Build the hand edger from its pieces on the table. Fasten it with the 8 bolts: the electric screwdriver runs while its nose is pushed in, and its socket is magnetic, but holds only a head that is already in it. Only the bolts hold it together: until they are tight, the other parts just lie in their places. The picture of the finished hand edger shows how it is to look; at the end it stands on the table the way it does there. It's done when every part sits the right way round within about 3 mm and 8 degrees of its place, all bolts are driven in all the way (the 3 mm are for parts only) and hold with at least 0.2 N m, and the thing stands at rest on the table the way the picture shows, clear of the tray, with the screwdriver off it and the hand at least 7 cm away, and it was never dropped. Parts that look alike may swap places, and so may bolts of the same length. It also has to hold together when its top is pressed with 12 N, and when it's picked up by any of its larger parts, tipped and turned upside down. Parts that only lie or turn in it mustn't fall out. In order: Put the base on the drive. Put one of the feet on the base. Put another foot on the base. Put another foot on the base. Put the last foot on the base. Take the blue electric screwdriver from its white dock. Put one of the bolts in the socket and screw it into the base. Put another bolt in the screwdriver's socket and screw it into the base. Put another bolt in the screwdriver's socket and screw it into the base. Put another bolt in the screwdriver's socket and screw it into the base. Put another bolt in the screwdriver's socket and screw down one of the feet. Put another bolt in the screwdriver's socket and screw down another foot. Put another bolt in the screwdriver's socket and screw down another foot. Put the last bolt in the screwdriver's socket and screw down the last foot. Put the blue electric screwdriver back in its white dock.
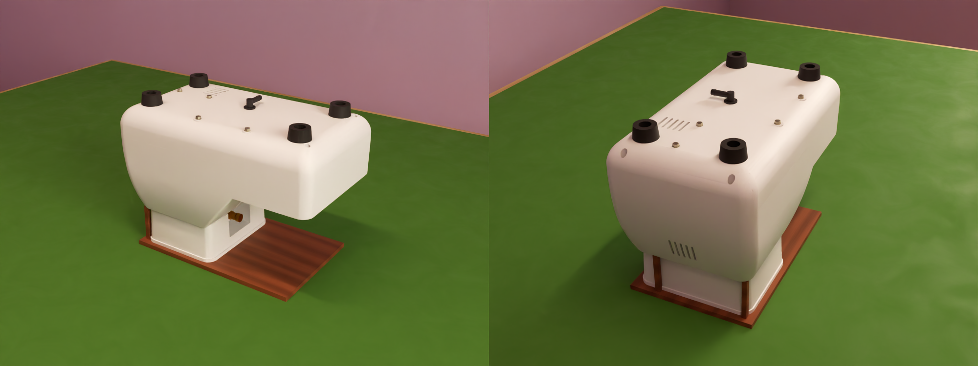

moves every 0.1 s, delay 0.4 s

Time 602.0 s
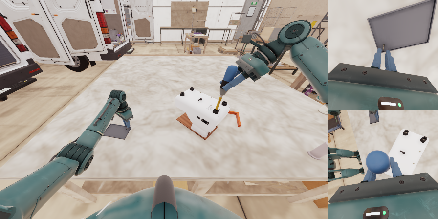C540 R561554351438578509515500599036e618550286 L444630366500600500421500562012e430589293 E500540

R501499500
R501497500
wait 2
R500500500
R500502500
R500502500
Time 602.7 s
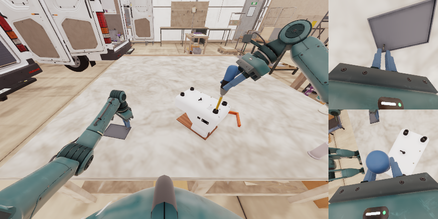C540 R561553351438578509515500599036e618549286 L444630366500600500421500562012e430589293 E500540

hold
hold
hold
hold
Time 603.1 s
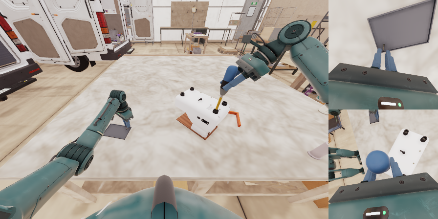C540 R561554351438578509515500599036e618550286 L444630366500600500421500562012e430589293 E500540

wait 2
R500500499
R500502499
R500504499
R500504500
R500503500
hold
R500501500
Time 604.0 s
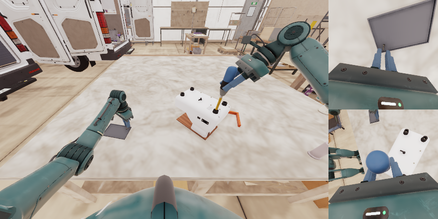C540 R561555351438578509515500599036e618550285 L444630366500600500421500562012e430589293 E500540

R499501500
hold
R500502499
hold
R502501499
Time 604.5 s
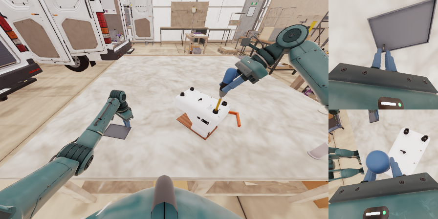C540 R561556351438578509515500599036e618551285 L444630366500600500421500562012e430589293 E500540

R502501501
hold
R500501502
R498501501
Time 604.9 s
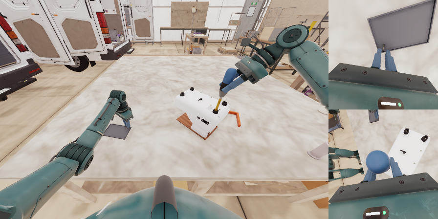C540 R561556351438578510515500599036e618551285 L444630366500600500421500562012e430589293 E500540

R498501500
R498501498
R499501498
R501501498
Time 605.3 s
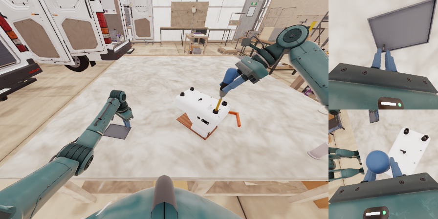C540 R562556351438578509515501599036e618551286 L444630366500600500421500562012e430589293 E500540

R502501499
R502501501
R501501502
R500501502
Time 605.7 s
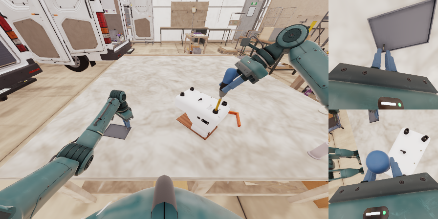C540 R561556351439578510515500599036e618551285 L444630366500600500421500562012e430589293 E500540

R499501501
hold
R499500500
hold
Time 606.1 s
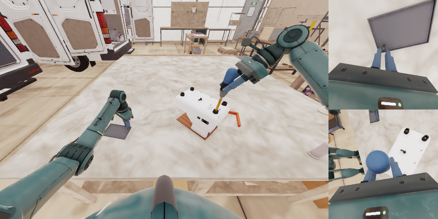C540 R562556351438578509515501599036e618551285 L444630366500600500421500562012e430589293 E500540

hold
hold
hold
hold
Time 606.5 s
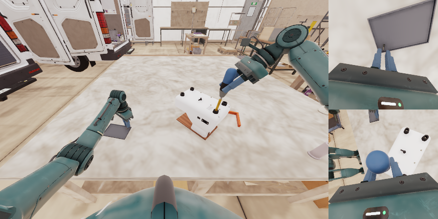C540 R561556351439579509515500599036e618551285 L444630366500600500421500562012e430589293 E500540

hold
hold
R500502500
R500503500
R500504500
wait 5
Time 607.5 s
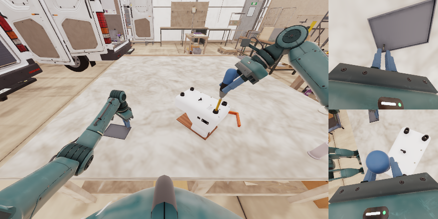C540 R561557351439578509515500599036e618551285 L444630366500600500421500562012e430589293 E500540

R499504500e498507501
hold
R499504501
R500504501 L500500500
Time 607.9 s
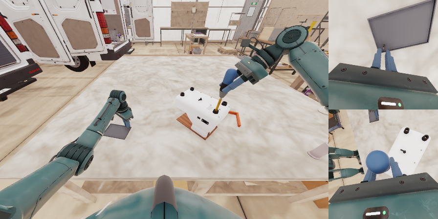C540 R562557351439578509515500599036e618551285 L444630366500600500421500562012e430589293 E500540

hold
hold
R499505500
hold
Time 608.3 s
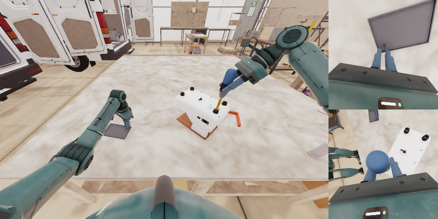C540 R561557351439578509515500599036e618552286 L444630366500600500421500562012e430589293 E500540

hold
hold
hold
R499505501
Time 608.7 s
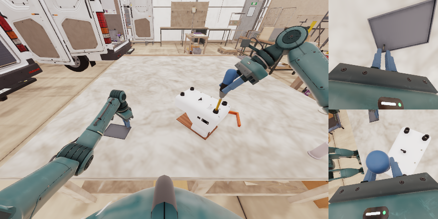C540 R561557351439578510515500599036e618552285 L444630366500600500421500562012e430589293 E500540

hold
hold
hold
hold
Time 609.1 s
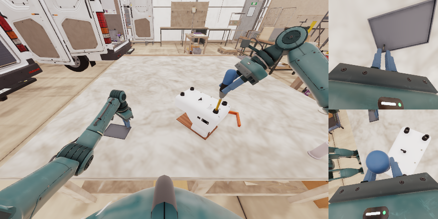C540 R561557351439578510515500599036e618552285 L444630366500600500421500562012e430589293 E500540

R499505501
hold
hold
hold
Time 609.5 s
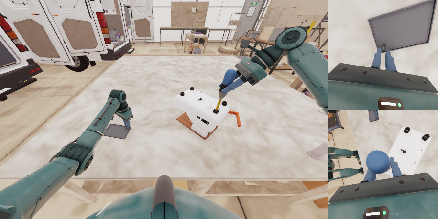C540 R561557351439578509515500599036e618552285 L444630366500600500421500562012e430589293 E500540

hold
R499505500
hold
hold
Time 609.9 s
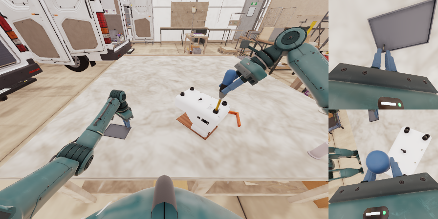C540 R561558351439578509515500599036e618553285 L444630366500600500421500562012e430589293 E500540

hold
hold
R500505501
hold
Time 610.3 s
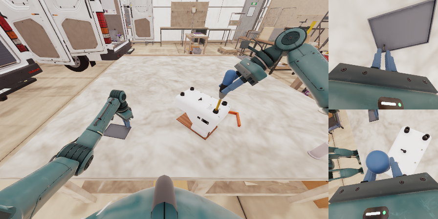C540 R561558351439578510515500599036e618553285 L444630366500600500421500562012e430589293 E500540

hold
hold
R499505501
hold
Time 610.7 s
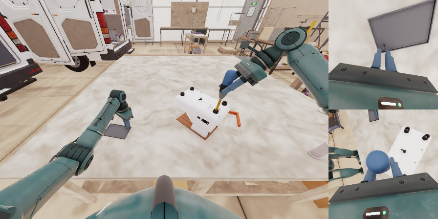C540 R562558351438578509515500599036e618553285 L444630366500600500421500562012e430589293 E500540

hold
hold
R499505500
hold
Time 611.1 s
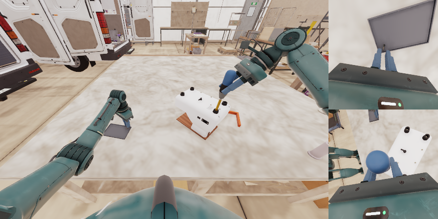C540 R562558351439578509515500599036e618553285 L444630366500600500421500562012e430589293 E500540

hold
hold
R499505501
hold
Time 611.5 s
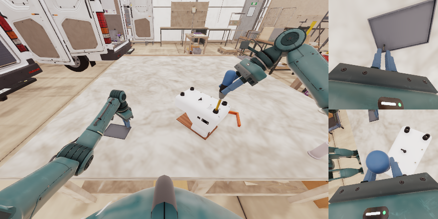C540 R561558351439578510515500599036e618553285 L444630366500600500421500562012e430589293 E500540

hold
hold
R499505500
hold
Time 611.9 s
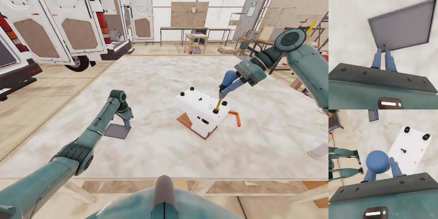C540 R561558351439578509515500599036e618553285 L444630366500600500421500562012e430589293 E500540

R499505501
hold
hold
hold
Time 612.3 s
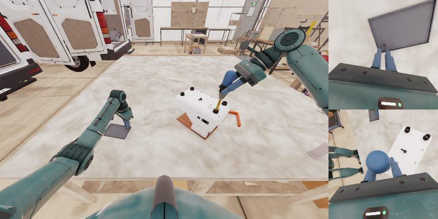C540 R561559351439578509515500599036e618553285 L444630366500600500421500562012e430589293 E500540

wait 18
L498503497500498500500
L494507493500497500500
L492509491500496500500
L492508491500496500500
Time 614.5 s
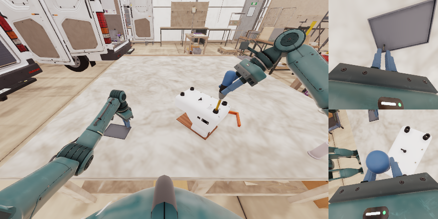C540 R561559351439578509515500599036e618553285 L444630366500600500421500562012e430589293 E500540

L495508494
L498507498499499500500
L500505500
L500503500
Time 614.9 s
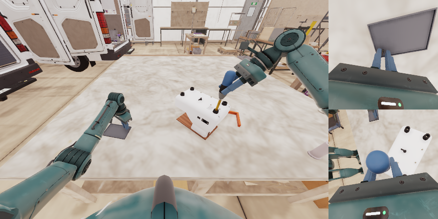C540 R561559351439578509515500599036e618553285 L442633362500600500418500557012e427592290 E500540

L500502500
hold
L500501501500500500495
hold
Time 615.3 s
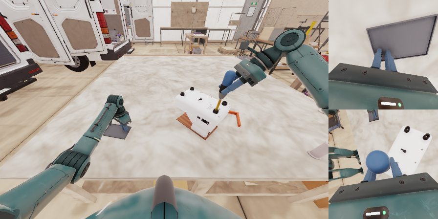C540 R561559351439578509515500599036e618553285 L441635362500600499418500557012e427593289 E500540

hold
hold
hold
hold
L500501499
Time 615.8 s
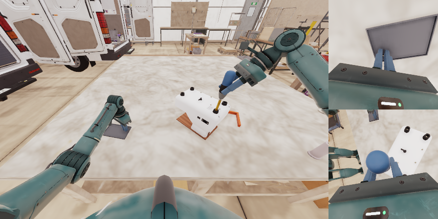C540 R561559351439578509515500599036e618553285 L441635362500600500418500557007e427593289 E500540

L497500497
L495500495
L494500494
L495500494
L495500495
L496500497
L497501498
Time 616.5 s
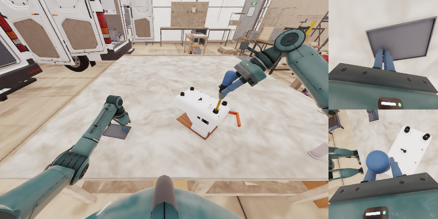C540 R561559351439578509515500599036e618553285 L440635360500600500418500557007e426594287 E500540

L499501500500500500504
hold
hold
hold
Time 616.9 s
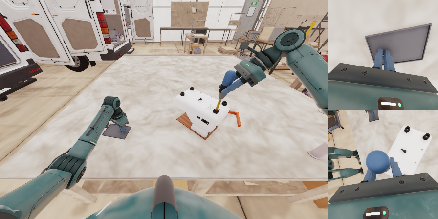C540 R561559351439578509515500599036e618553285 L438635358500600500418500557007e424595286 E500540

L500499500
L500495500
L501492501
L504491505
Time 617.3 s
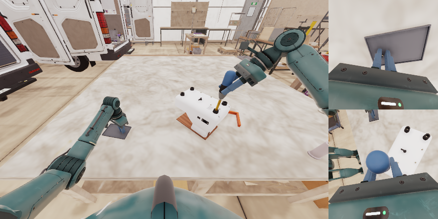C540 R561559351439578509515500599036e618553285 L438635358500600500418500557011e424595286 E500540

L507492509
L507494511
L506496509
L503498505
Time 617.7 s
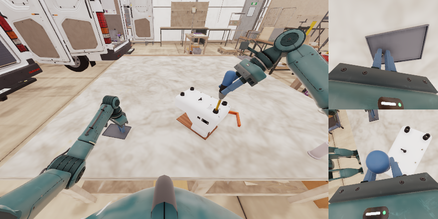C540 R561559351439578509515500599036e618553285 L438633358500600500418500557011e425594287 E500540

hold
hold
hold
hold
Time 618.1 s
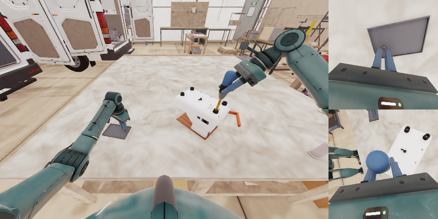C540 R561559351439578509515500599036e618553285 L441630362500600500418500557011e427592290 E500540

hold
hold
hold
hold
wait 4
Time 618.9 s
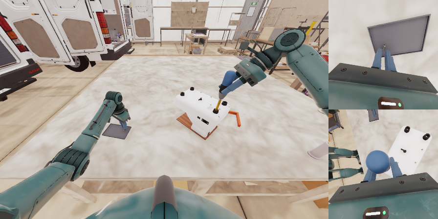C540 R561559351439578509515500599036e618553285 L441630362500600500418500557011e427592290 E500540

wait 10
L501504500500501501500
L501507500500502501500
L501509500500503500500
L501509500500503500500
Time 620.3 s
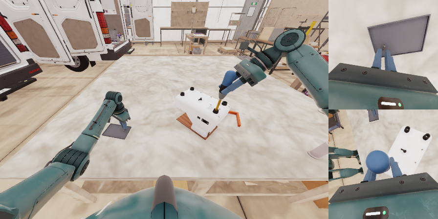C540 R561559351439578509515500599036e618553285 L441630362500600500418500557011e427592290 E500540

L501509500
L500507501
L500505501
L500503501
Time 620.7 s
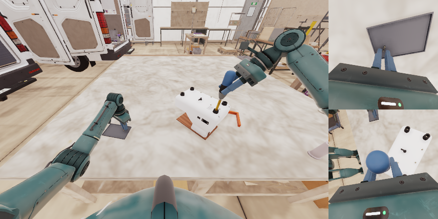C540 R561559351439578509515500599036e618553285 L441633362500600500420500560011e427592289 E500540

hold
L500502501500500500489
hold
R499506501
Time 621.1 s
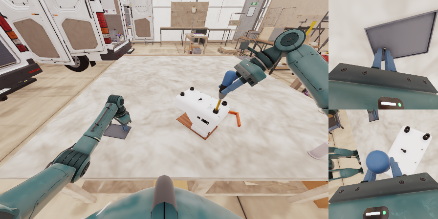C540 R561559351439578510515500599036e618553285 L441635362499600500420499560011e427593289 E500540

L499502501500500500500
hold
hold
hold
hold
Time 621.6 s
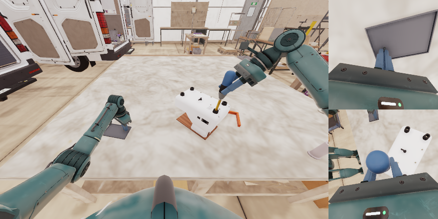C540 R561559351439578510515500599036e618553285 L441635362500600500420500560002e427593290 E500540

hold
hold
hold
hold
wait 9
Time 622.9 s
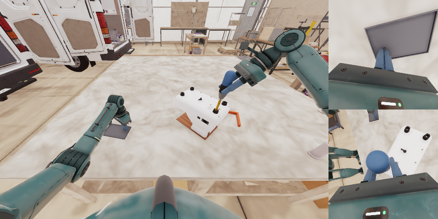C540 R561559351439578510515500599036e618553285 L441635363500600500420500560002e427593290 E500540

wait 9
R499505501 L500500500
R499504501 L500497500
R499502501 L500491501500502502500
R500500501 L500484501501505504500
R500497501 L501481501503508507500
R500493501 L503481501504511509500
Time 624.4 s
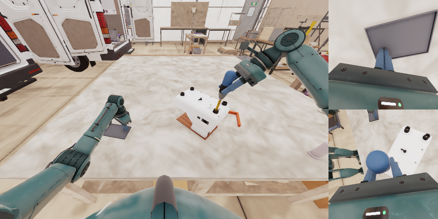C540 R562558351439578509515500599036e618553285 L441635362500600500420500560002e427593289 E500540

R498488501 L506482501504513511500
R497481501 L509482501504514512500
R495480501 L511484501504514512500
R494481501 L513487501505514512500
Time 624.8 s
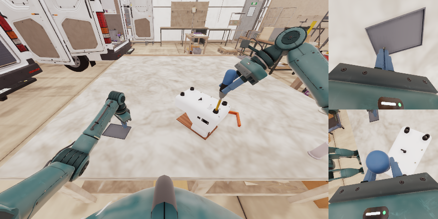C540 R561557351439579509515501599036e617552286 L442627362490599504428490568002e426591290 E500540

R492482501 L515489501505514512500
R488481502 L516489501505514512500
R485482504 L517490500504514512500
R483484505 L517491500504514512500
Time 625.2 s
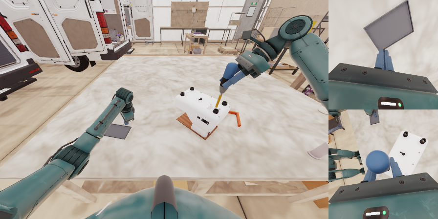C540 R560550351439578509515500599036e615549289 L446621363475596514447474580002e427590291 E500540

R481486504 L518492500504514511500
R479487504 L519492501505515512500
R478489505 L519492502505515512500
R478491505 L519493501505514512500
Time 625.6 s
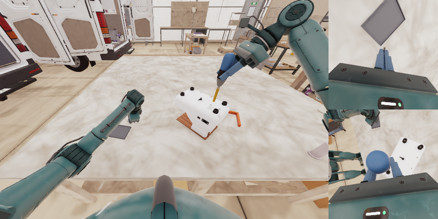C540 R554542353439578509515500599036e611545293 L453616363462588527470461587002e428589292 E500540

R478492505 L520494500505514511500
R478493505 L520493500505514512500
R478493505e488492508 L519492500505514512500
R478495505 L519492500504514512500
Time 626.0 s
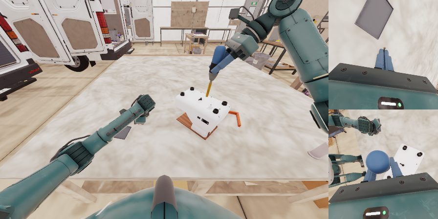C540 R544538355439578509515500599036e605542298 L462613364455579542497452587002e430588294 E500540

R477495505 L519493500504514512500
R477496506 L520495501505514512500
R477496507 L520494501505514511500
R477498506 L521493501505514512500
